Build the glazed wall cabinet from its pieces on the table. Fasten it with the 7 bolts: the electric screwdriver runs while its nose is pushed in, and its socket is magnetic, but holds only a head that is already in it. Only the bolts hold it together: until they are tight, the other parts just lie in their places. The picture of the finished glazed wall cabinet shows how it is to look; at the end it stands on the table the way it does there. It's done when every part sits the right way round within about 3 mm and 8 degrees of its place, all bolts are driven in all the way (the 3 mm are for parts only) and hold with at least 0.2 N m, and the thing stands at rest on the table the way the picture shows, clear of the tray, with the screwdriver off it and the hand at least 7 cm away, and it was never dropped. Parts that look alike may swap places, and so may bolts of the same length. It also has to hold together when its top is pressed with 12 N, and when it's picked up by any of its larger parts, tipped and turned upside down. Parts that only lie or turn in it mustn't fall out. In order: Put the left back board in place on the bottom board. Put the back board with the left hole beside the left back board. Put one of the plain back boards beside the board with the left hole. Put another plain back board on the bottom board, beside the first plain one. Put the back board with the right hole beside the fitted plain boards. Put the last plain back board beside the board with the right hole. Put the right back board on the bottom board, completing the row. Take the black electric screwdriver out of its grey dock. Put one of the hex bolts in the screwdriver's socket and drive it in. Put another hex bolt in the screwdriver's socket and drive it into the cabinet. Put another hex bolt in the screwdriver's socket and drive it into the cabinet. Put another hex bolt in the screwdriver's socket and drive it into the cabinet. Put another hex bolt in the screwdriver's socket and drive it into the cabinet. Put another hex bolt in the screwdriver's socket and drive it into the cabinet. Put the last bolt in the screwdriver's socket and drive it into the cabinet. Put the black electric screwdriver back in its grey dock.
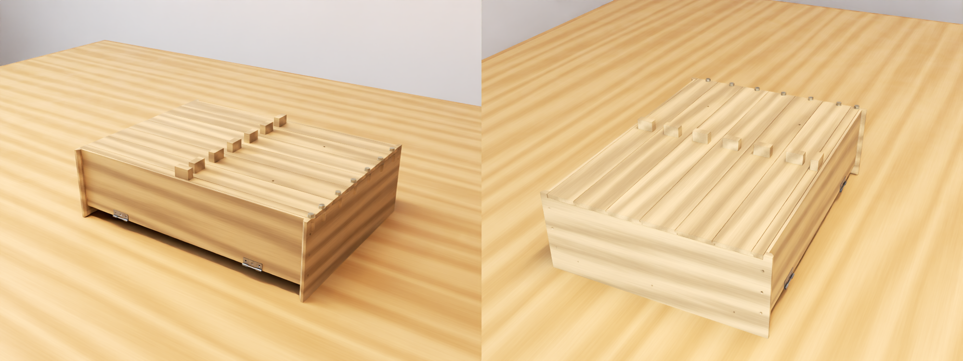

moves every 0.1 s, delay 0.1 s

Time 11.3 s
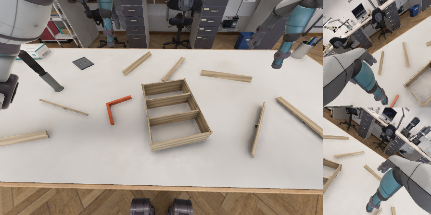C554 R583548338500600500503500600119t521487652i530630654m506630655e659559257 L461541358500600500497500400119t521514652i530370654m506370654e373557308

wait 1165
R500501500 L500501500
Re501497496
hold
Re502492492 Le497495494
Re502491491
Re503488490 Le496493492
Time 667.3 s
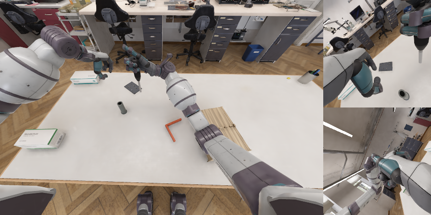C554 R460578359456472415415483550000t586616598i531551596m508540580e559634296 L421605383500600500476500403014t524466633i526417635m509446592e346585273

B499479500
B500484500
B500490500
B500495500
hold
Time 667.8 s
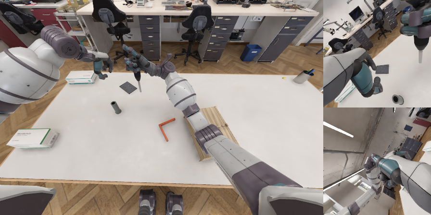C554 R460578359455472415415483550000t586616598i531551596m508540580e557634296 L421605383500600501476500403014t524466633i526417635m509446592e345585273

hold
hold
hold
hold
R501499500
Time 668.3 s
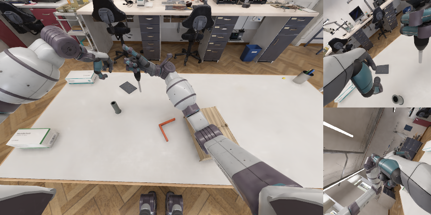C554 R460578359456472415415483550000t586616598i531551596m508540580e557634296 L421605383500600501476501403014t524466633i526417635m509446592e345585273

hold
hold
hold
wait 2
R500501500 L500501500
R500502500e499496497 L500503500e501497498
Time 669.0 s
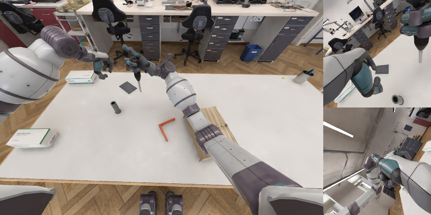C554 R460578359456472415415483550000t586616598i531551596m508540580e557634296 L421605383500600501476501403014t524466633i526417635m509446592e345585273

Re499489495 Le502493495
Re498482493 Le503488493
Re498478492 Le504486492
Re497475490 Le505486491
R500494500e496469492 L500495500e506483490
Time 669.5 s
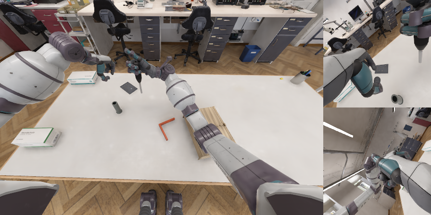C554 R460585364455472415415483550000t586616598i531551596m508540580e556634299 L422612389500600501476501403014t524466633i526417635m509446592e346587276

R500499498e497477494 L500499499
R499505498 L501505498
hold
hold
L500498500
